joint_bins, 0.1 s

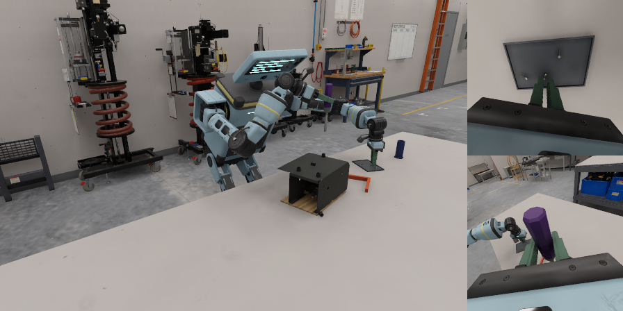R joints 103 7 -37 107 -128 79 19, 549 71 409, 54 76 -38, 82 -58 0, 27. L joints 102 64 -79 83 -100 82 -112, 543 476 27, 3 3 -100, -75 66 0, 9. Torso joints 356. Base. Camera 1352 -924 624, -79 50 -35, 54 84 -4

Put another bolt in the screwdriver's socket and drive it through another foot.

128 128 128 128 128 128 128 0 128 128 128 127 128 127 128 22 128 128 128 128
